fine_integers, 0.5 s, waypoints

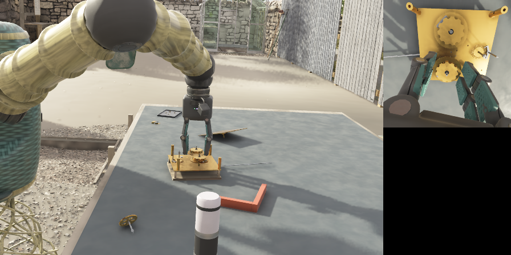R 553 -373 63, 1 -1 -100, -82 58 -1, 47. Camera -59 -1350 428, 50 83 -26, 86 -51 5
55278,-37307,6318,-14405,27800,-176,4688

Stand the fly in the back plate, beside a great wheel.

55275,-37311,7318,-14312,27973,-71,4679
